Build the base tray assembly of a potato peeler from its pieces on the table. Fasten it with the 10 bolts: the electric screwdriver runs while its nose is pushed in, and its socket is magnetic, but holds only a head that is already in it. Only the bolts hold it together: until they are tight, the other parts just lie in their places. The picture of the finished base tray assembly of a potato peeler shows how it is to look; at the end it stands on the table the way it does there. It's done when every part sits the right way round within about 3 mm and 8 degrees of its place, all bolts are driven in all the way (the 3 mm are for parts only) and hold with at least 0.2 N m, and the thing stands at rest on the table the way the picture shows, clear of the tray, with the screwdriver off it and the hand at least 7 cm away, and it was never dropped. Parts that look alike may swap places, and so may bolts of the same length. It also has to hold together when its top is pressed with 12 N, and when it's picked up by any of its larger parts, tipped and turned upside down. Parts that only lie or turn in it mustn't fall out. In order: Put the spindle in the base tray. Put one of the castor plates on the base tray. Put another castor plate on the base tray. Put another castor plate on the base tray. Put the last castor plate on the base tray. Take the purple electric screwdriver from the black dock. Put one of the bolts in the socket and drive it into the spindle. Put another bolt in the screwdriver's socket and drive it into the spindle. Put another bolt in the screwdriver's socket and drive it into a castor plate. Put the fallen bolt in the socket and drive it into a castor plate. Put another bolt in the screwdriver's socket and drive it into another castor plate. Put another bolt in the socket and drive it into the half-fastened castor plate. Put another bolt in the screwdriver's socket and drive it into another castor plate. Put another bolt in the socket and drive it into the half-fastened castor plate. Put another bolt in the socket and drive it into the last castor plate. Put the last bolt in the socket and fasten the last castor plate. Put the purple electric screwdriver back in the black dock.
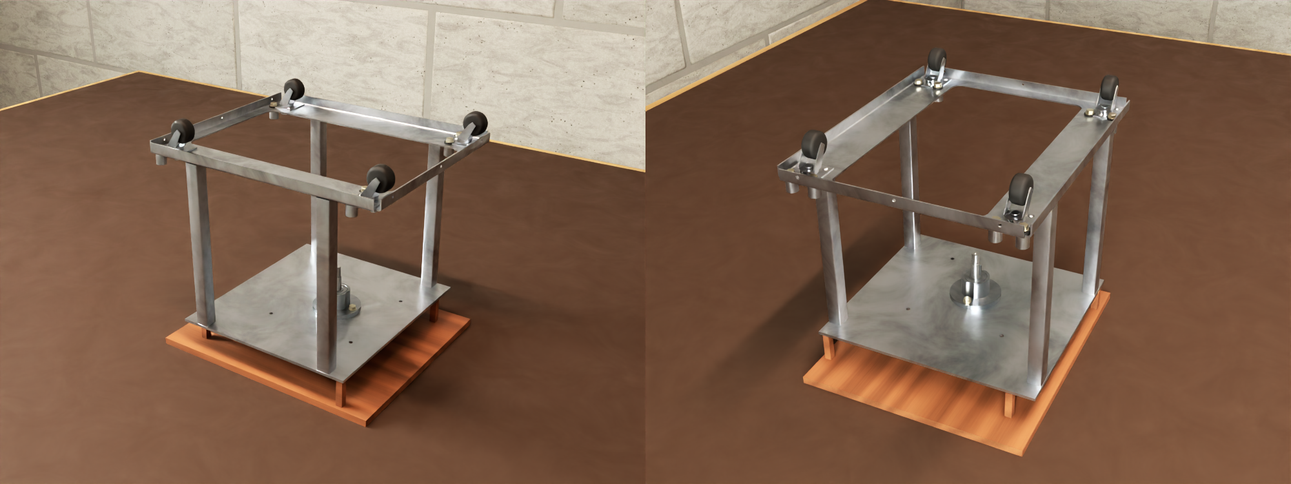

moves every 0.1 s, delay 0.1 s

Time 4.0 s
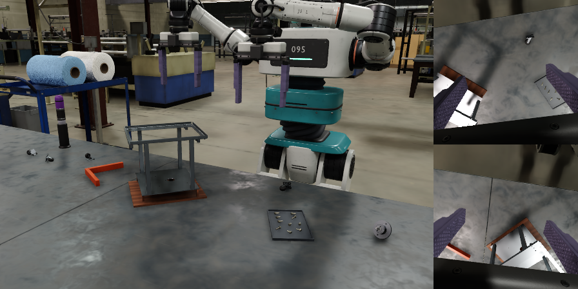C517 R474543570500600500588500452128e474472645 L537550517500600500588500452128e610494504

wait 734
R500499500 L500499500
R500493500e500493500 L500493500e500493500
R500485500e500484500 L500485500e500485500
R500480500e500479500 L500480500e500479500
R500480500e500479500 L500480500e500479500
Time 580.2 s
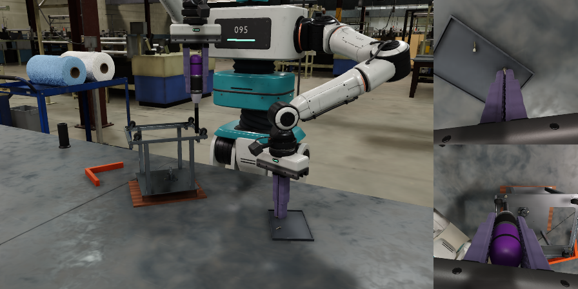C517 R491539501500600500401500484032e452452563 L547614467504600503433500575002e611516480

hold
hold
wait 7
R500500499 L500498500
R500502499 L500492500
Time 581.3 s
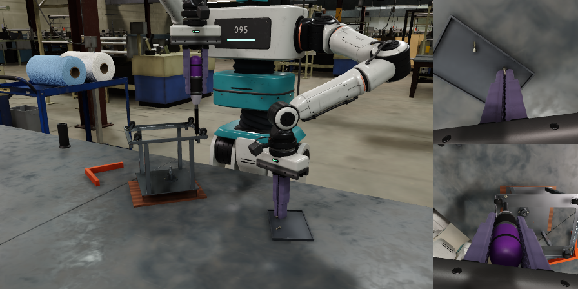C517 R491539501500600500401500484032e452452563 L547614467504600503433500575002e611516480

R500504500 L499485500500501501500
R500505501 L499478503501503502500
R500507501 L496477508504507505500
R500507500 L490480513507513511500
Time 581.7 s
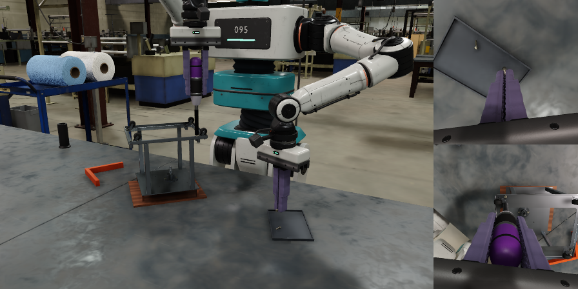C517 R491541501500600500401500484032e452452562 L547607468501600504436498577002e615513481

R500507500 L485481519510519516500
L481477526512524521500
R500506500 L479473530512527526500
L479472532511528530500
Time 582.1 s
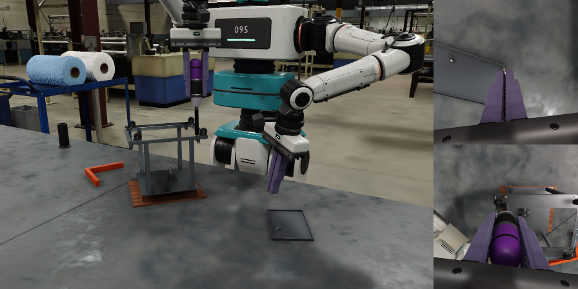C517 R491541501500600500401500484032e452453562 L541598476482597519461475589002e622512483

R500506500 L479471533509528532500
L480470532507526534500
R500506500500500500500 L480470531505524536500e512508509
L479469531503521538500
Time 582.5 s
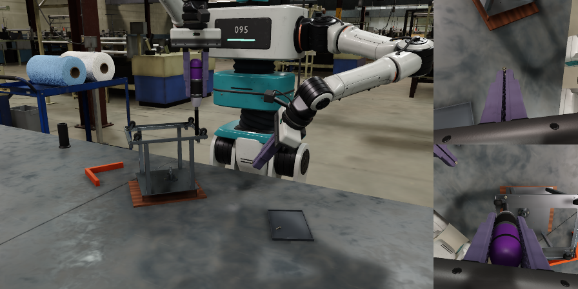C517 R491541501500600500401500484032e452453562 L532585490453577544517459589002e630515488

R500506500 L480469529501518537500
L484471526500514535500
L487476521500511531500
R500506500 L491483516500508524500
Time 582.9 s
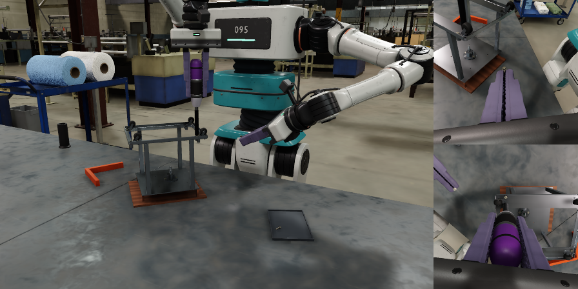C517 R491541501500600500401500484032e452453562 L523572503434544561559479578002e633520492

L494488511500505516500
R500506500500500500500 L497493507499503510500
L498496504499502505500
L498498503500501503500
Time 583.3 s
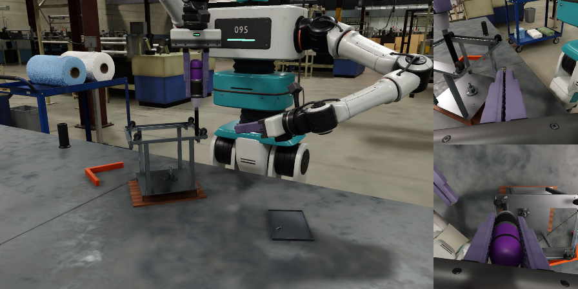C517 R491541501500600500401500484032e452453562 L520566508430526566568498573002e632525493

hold
R500506500
hold
hold
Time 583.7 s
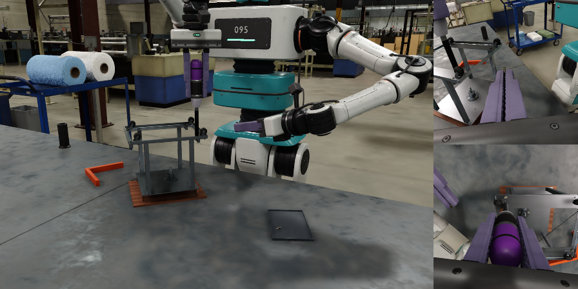C517 R491542501499600500401499484032e452453562 L520565509430524567569500572002e632526493

hold
R500506500
hold
hold
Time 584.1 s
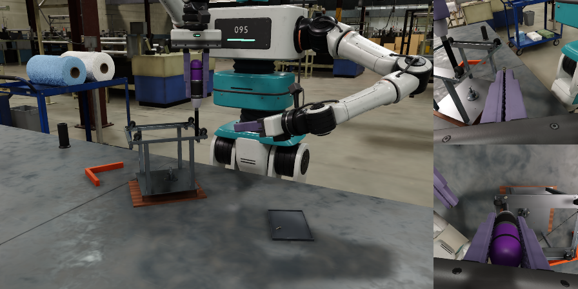C517 R491542501499600500401499484032e452453562 L520565509430524567569500572002e632526493

R500506500
hold
R500506500
R500507500
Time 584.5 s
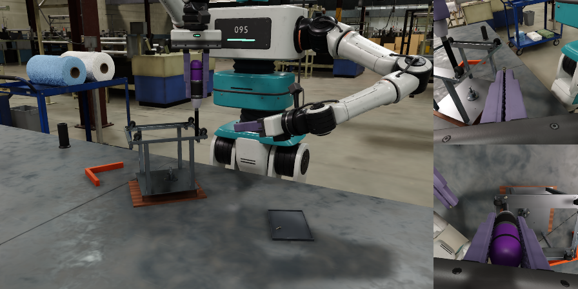C517 R491542501499600500401499484032e452453562 L520565509430524567569500572002e632526493

hold
hold
hold
hold
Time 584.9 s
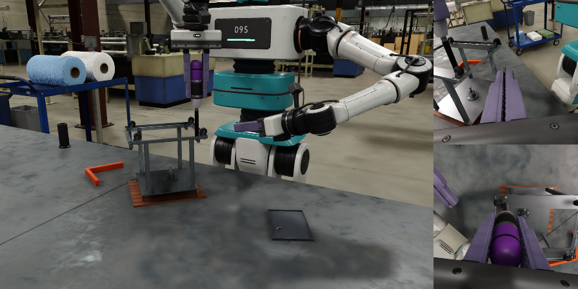C517 R491542501499600500401499484032e452453562 L520565509430524567569500572002e632526493

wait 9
R500505500
R500501500
R500496500
R500492501
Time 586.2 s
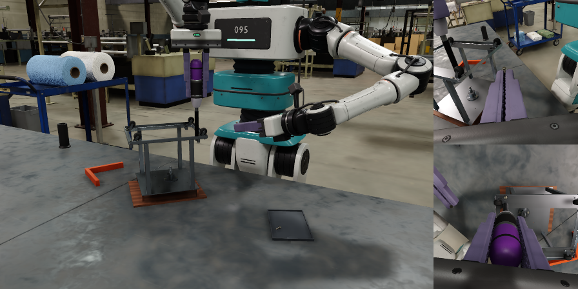C517 R491541501499600500401499484032e452453562 L520565509430524567569500572002e632526493

R500488501
R500481500
R500478500500499500500
R502475500500497500500
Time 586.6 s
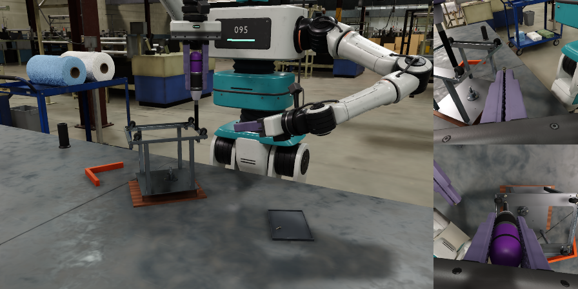C517 R491535501500600500401500484032e452451563 L520565509430524567569500572002e632526493

R505477500500492500500
R508486502500484500500
R511495503500476500500
R515499504501468500500e502504494
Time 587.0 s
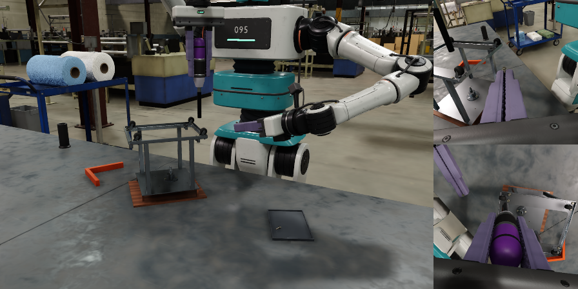C517 R494528502500600499406500466032e453450565 L520565509430524567569500572002e632526493

R519500505501462500500
R520500505500459500500
R520500505500458500500
R520501505500458500500e504508491
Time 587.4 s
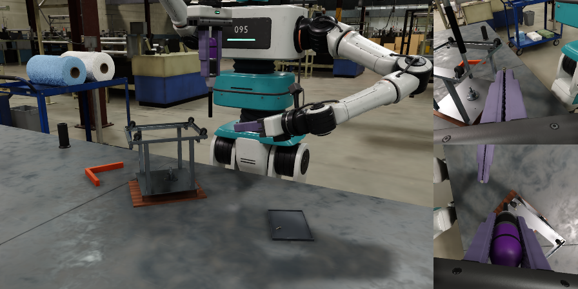C517 R502528504499600500441499419032e453453561 L520565509430524567569500572002e632526493

R521501505501458500500
R520500505501458499500
R519500505500458499500
R518500505500460500500e506507492
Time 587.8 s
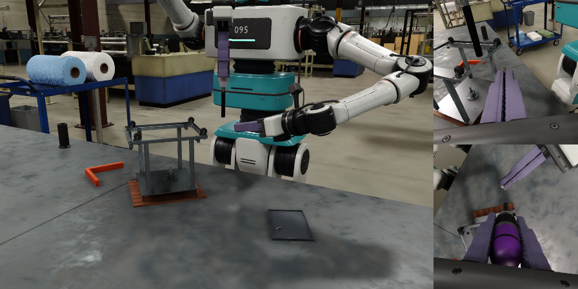C517 R512528506500600500511500401032e455458556 L520565509430524567569500572002e632526493

R517500504500465500500
R513500503500473500500
R508501502500481500500
R505500502500488499500
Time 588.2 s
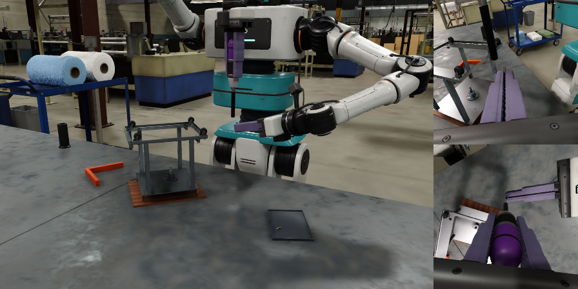C517 R518529508500600500551500414032e458461553 L520565509430524567569500572002e632526493

R503499501500493499500
R501499500500497500500
R501499500500499500500
hold
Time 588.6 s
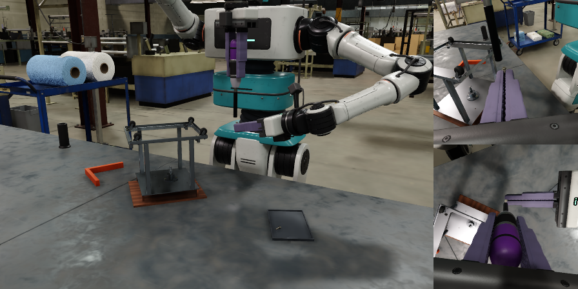C517 R519529508501600500557500418032e458461553 L520565509430524567569500572002e632526493

hold
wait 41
R501501501
R502504501
R503506502
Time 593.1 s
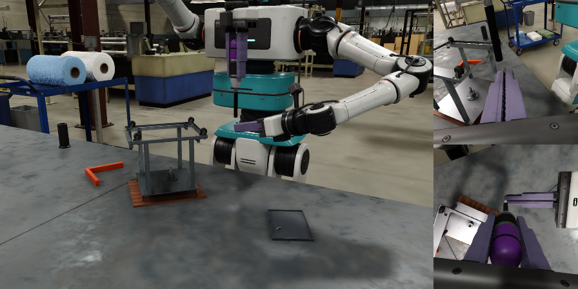C517 R519529508501600500557500418032e458462552 L520565509430524567569500572002e632526493

R502506502
R501505501 L500499500
R500504500
R500502500500510501500
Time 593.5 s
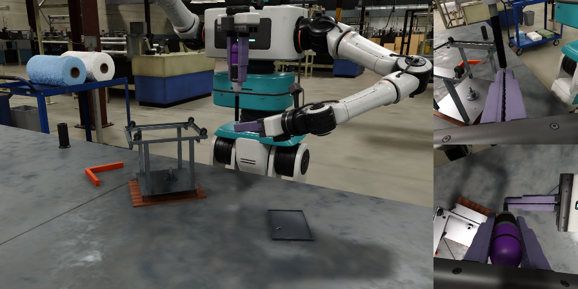C517 R520532509501600500557500418032e458462552 L520565509430524567569500572002e632526493

R501501500500531501500e506489504
R501500500500547500500
R500500500500552500500
R500500500500552500500e509484509
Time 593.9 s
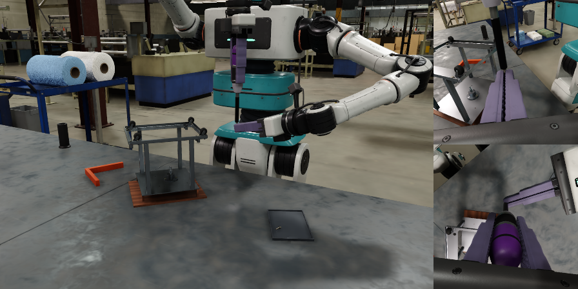C517 R520532509500600500509500400032e460458554 L520565509430524567569500573002e632526493

R500499500499553500500
R500499500499553500500
R500499500500552500500e512483509
R500499500500552501500
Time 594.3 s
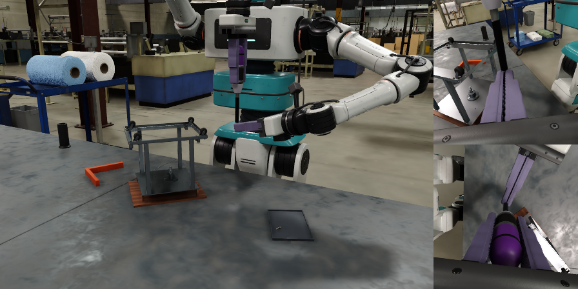C517 R520533509500600500434500425032e465450558 L520565509430524567569500572002e632526493

R501499500499553501500
R501499500499543500500
R500499500500521500500
R500499500500505500500
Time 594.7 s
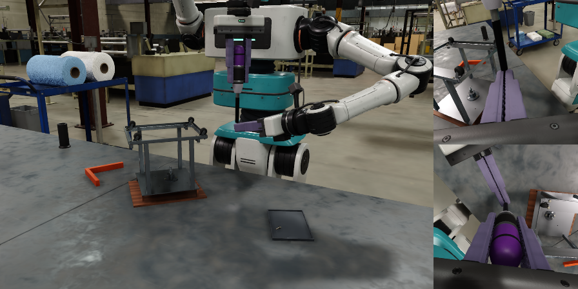C517 R520533509500600500402500481032e469446561 L520565509430524567569500572002e632526493

hold
hold
hold
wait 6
R500499500500501500500
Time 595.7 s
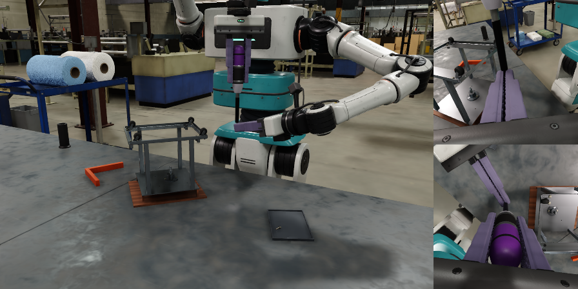C517 R520533509500600500401500485032e470445561 L520565509430524567569500572002e632526493

hold
hold
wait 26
L500501500500501500514
L500501500500500500507
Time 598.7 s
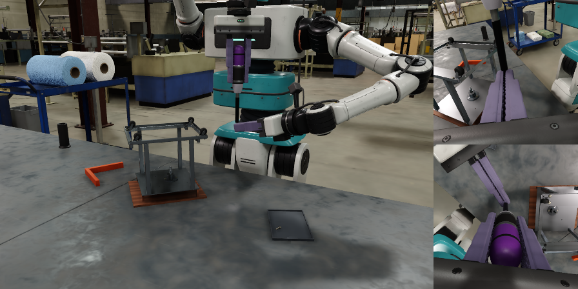C517 R520533509500600500401500486032e470445561 L520565509430524567569500572002e632526493

L500501500500500500500
hold
hold
R500497500 L503500497
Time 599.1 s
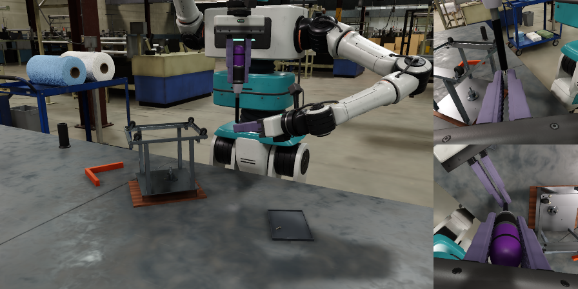C517 R520533509500600500401500486032e470445561 L520566509430524567569500572008e632526493

R500493500 L508501493
R499490501 L511504489497500501500
R497489502 L511507486492500502500
R493491505 L509511483484501504500
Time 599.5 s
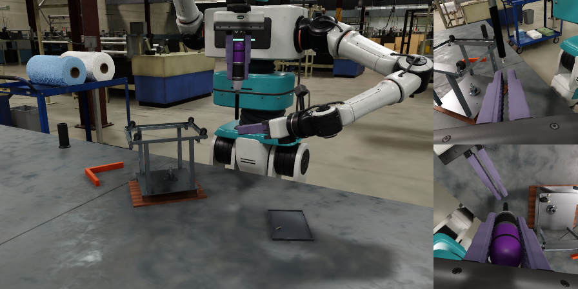C517 R519530509500600500401500486032e469445562 L523567505430525567569503572008e633525494

R487495508 L507515478475502506500
R481497512 L506519473467504508500
R476498515501499500500e481494517 L506522469462505509500e508490502
R473499517 L508522468460507508500
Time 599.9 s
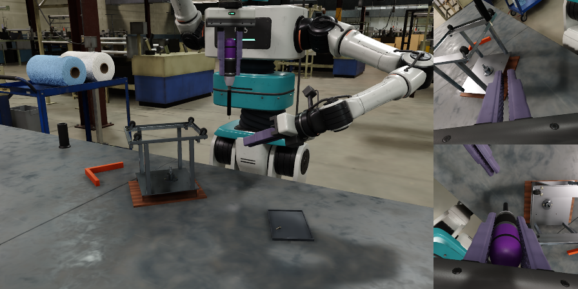C517 R513528513500600500401500485032e464443566 L527574494429544555570539560008e635523495

R472499518 L509521467459509506500
R471499519 L509521466459512503500
R470499520 L509520467459513501500
R470499519 L509519466460515499500
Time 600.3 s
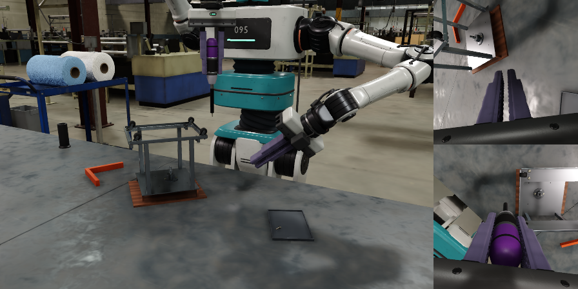C517 R500528521500600500401500485032e454441575 L530584479432566531572568513008e638519496

R472499519 L510520467461516496500
R473499517e482500523 L511520467462518493500
R475498515500499501500 L512520466464519491500
R480501513 L511518466466519489500
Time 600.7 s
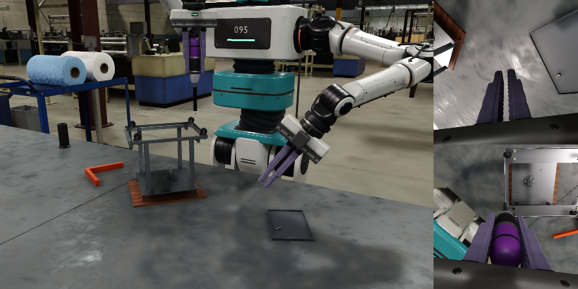C517 R487528529500600500401500485032e443442585 L535592465442581504571553455008e639518496

R485506511 L510517467467519487500
R491510506 L509515472472516487500
R496512502 L508515478479512490500
R499512501 L505516486486508493500
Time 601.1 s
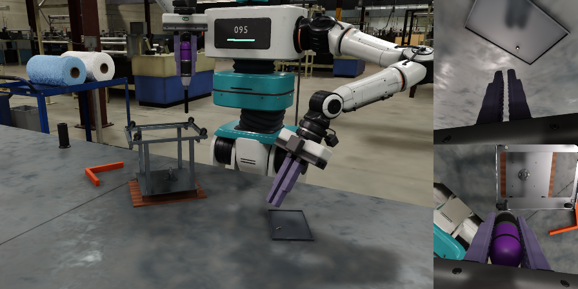C517 R481531533499600500401499484032e438443590 L539599452455587479560512421008e636520494

R500510500 L503520494493504496500
R501507500 L501517498497502498500e495504498
R500504500 L500512500
R500502500 L501507500
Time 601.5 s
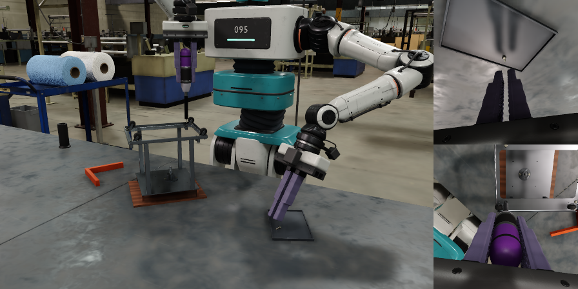C517 R481536533499600500401499484032e438444589 L540607449458587473555501416008e634522494

R500501500 L500504500
L500501500
L500501500
hold
hold
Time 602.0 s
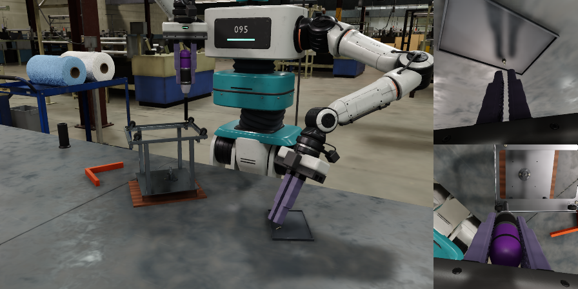C517 R481536533499600500401499484032e437445588 L540609449458587473555501416008e633523493

hold
hold
hold
hold
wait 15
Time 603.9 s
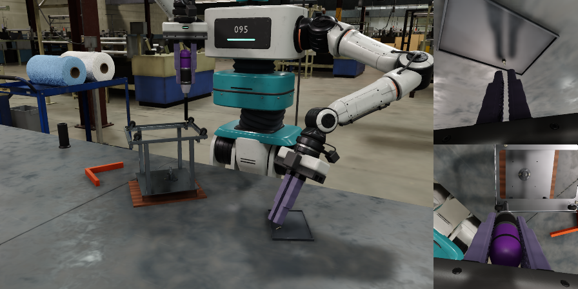C517 R481536533499600500401499484032e437445588 L540609449458587473555501416008e633523493

hold
hold
hold
hold
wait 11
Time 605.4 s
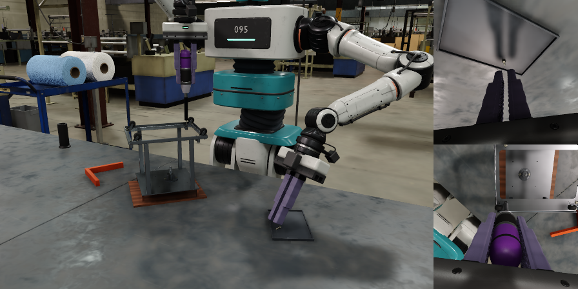C517 R481536533499600500401499484032e437445588 L540609449458587473555501416008e633523493

hold
hold
hold
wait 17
L500501500
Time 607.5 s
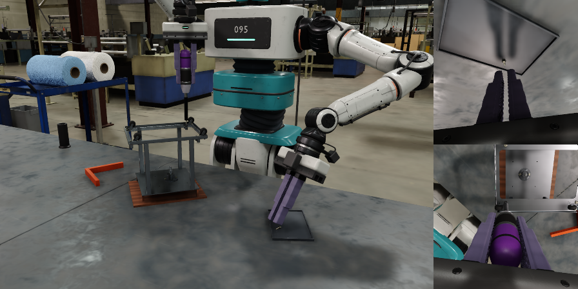C517 R481536533499600500401499484032e437445588 L540609449458587473555501416008e633523493

R500500500 L501505500500502501500
R500501500500500499500 L501507500
R500502500 L501507499500501500500
R500502500 L499506500
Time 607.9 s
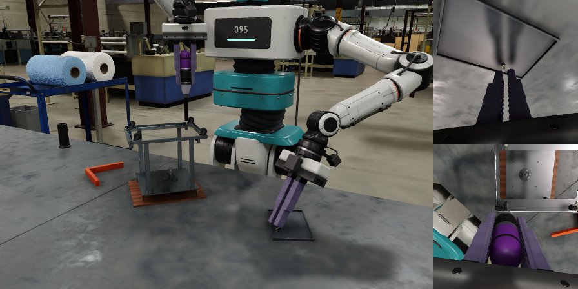C517 R481537533500600500401500484032e437445588 L540611449457587474553501415008e633524493

R500502500 L500506500
L501504500
L500502500
hold
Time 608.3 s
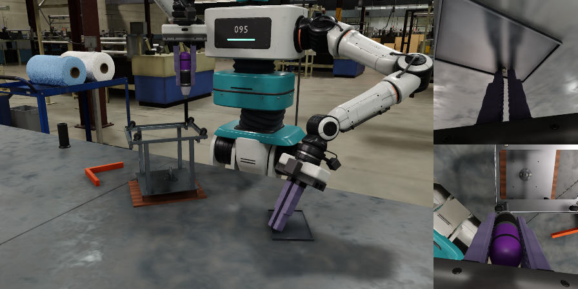C517 R481538533500600500401500484032e437445588 L540613449457587474553501415008e633525493

hold
L500501500500501500492
hold
L500501500500500500500
hold
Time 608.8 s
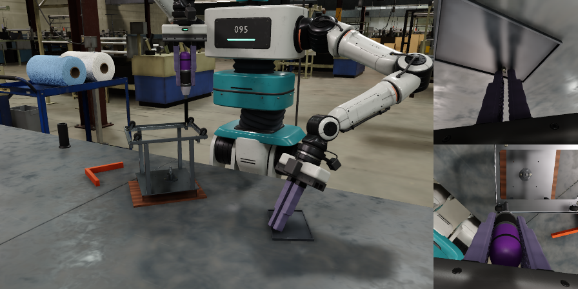C517 R481538533500600500401500484032e437445588 L540613449457586474553501415000e633525493

hold
hold
hold
hold
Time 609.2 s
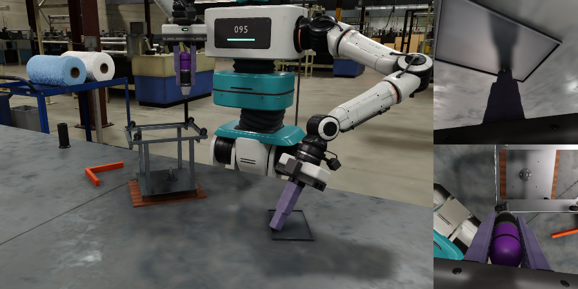C517 R481538533500600500401500484032e437445588 L540613449457586474553501415000e633525493

hold
hold
hold
hold
